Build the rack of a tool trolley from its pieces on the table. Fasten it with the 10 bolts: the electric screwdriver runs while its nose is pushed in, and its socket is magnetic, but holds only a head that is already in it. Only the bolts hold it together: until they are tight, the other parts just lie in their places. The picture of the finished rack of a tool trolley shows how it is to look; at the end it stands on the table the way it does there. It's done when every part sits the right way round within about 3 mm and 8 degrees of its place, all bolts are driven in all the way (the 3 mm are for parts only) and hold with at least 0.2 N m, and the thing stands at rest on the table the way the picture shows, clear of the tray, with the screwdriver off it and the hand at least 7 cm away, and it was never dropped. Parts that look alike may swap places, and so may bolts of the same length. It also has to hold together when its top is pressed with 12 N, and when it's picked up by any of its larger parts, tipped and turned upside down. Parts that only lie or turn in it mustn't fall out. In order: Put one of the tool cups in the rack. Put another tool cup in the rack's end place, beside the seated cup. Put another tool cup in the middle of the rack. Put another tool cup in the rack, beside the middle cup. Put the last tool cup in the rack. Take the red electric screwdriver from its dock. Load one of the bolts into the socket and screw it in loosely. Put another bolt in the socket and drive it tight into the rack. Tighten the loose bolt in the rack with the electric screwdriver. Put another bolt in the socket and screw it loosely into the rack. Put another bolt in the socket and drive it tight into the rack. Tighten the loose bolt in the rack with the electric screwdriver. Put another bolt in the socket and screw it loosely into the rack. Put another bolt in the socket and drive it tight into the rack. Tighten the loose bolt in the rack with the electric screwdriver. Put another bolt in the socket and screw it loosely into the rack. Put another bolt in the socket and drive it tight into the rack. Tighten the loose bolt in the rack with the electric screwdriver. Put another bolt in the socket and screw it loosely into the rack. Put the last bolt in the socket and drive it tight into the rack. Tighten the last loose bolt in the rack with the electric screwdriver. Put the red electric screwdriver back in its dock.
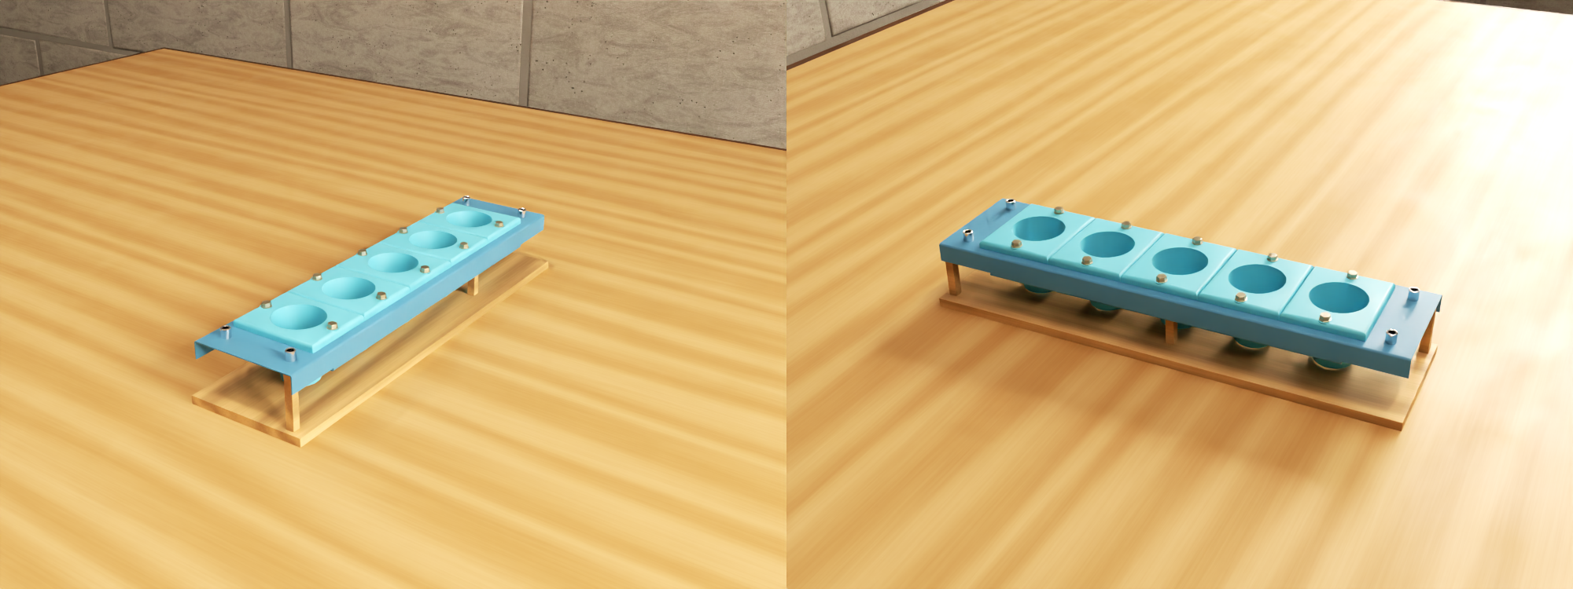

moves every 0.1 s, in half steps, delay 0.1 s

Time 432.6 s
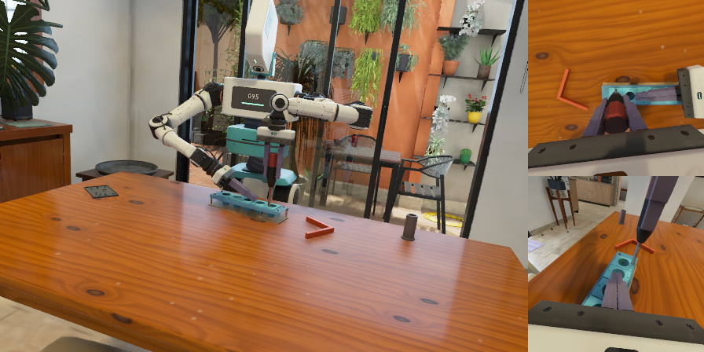C514 R500613609585551485482501402000e390559674 L512582597502600498406503534035e585522609

L499486498
L499486498
L500486500
L500486500
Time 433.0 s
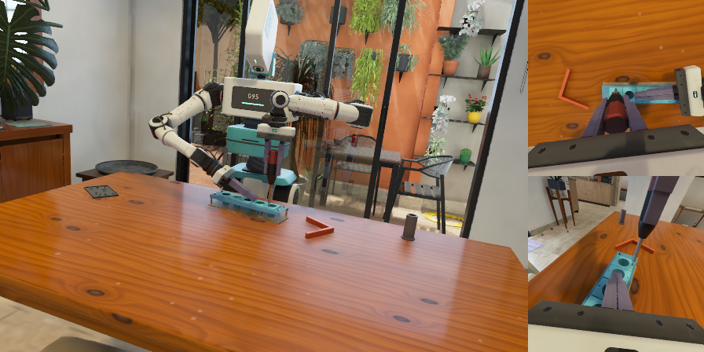C514 R500613609585551485482500402000e390558674 L512579597502600498406503534035e585521609

L500486500
L500486500
L501488502
L501490504
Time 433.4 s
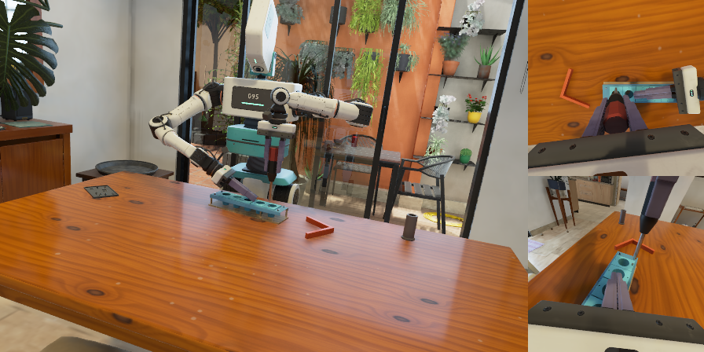C514 R500613609584551485482500402000e390558674 L512577597502600498406503534035e585520608

L501492504
hold
hold
hold
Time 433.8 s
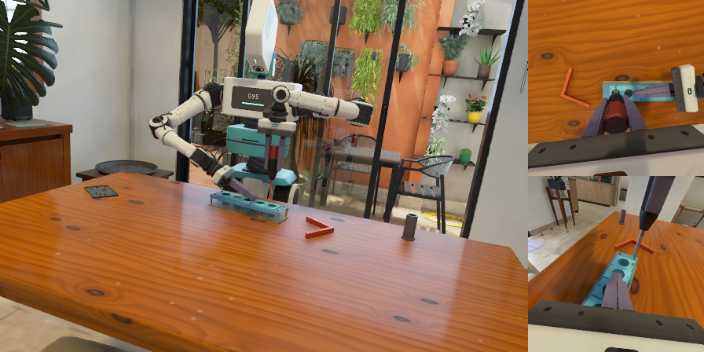C514 R500613609585551485482500402000e390558674 L512575597502600498406503534035e585520609

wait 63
R500500500
R500498500 L491494498
R500492500 L478490494
R502478501 L460484490
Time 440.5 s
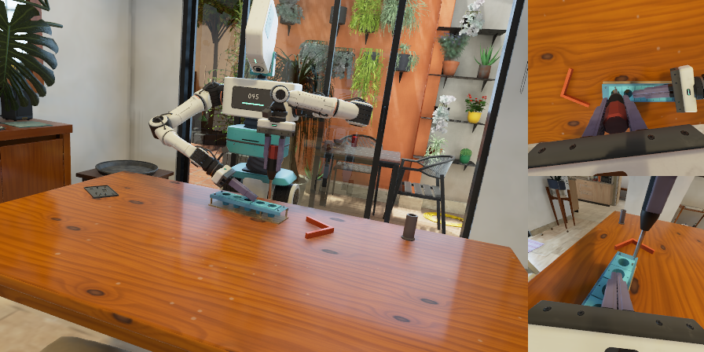C514 R500612609584552485482501402000e390558674 L511575597502600498406503534035e585520608

R499466502 L444478486
R487462504501500502500 L431472482e430480478
R472464506500498506509 L419468479
R453474509501498510500 L411466477
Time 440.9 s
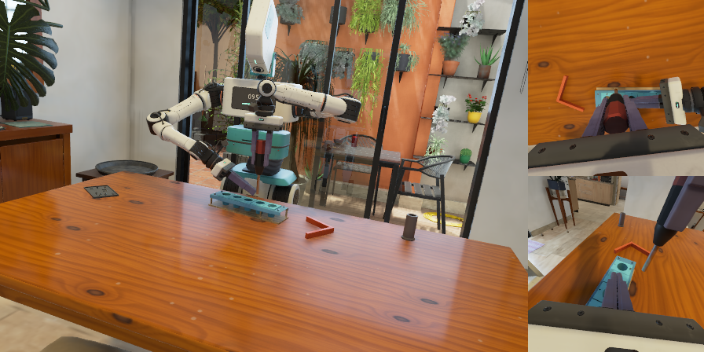C514 R498605610584553485482500402000e387554674 L498570593503600499406503534035e573517604

R433486512499498513500 L406464476
R413500516499498517500 L411464477
R401506517499496519500e459460538 L417466479
R397510518502496520500 L429472483
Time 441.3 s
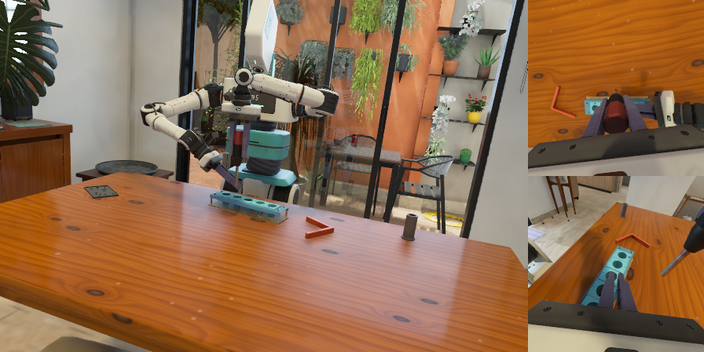C514 R481603613577562485483497401008e379546678 L478563588503600499406503534035e552512601

R395510517502496520500 L441476483
R395510519502496520500 L459484488
R394508521500496521500 L475488492
R394510521500494521500
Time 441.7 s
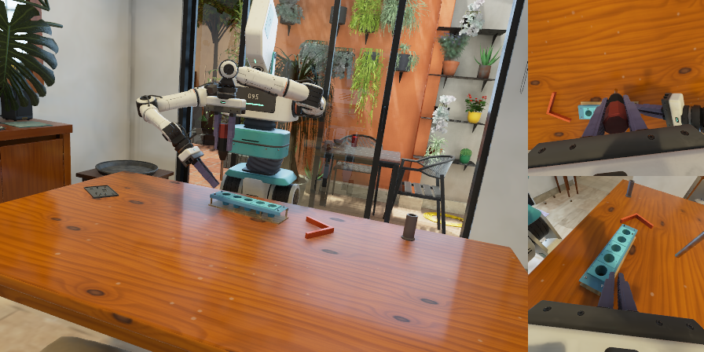C514 R457605617567573488486496401008e371539688 L466559586503600499406503534035e538509603

R395508519502494520500
R395508519502496520500e482470534 L500498500
R393508519502496520500
R398508520502496520500
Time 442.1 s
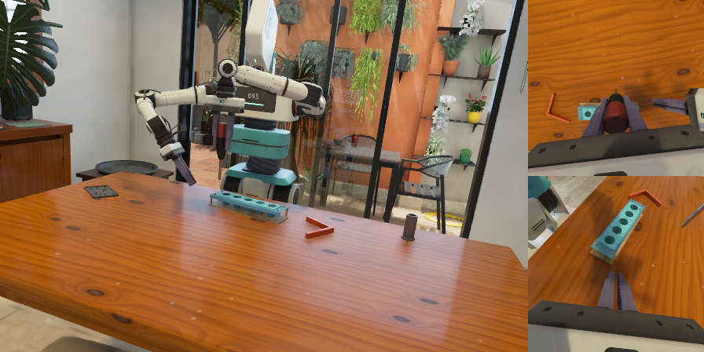C514 R437607621557581490490494401008e366533697 L466558585502600498406503534035e537508603

R403508519502496520500
R401508517502496520500
R397508518502494520500
R393508517502494522500
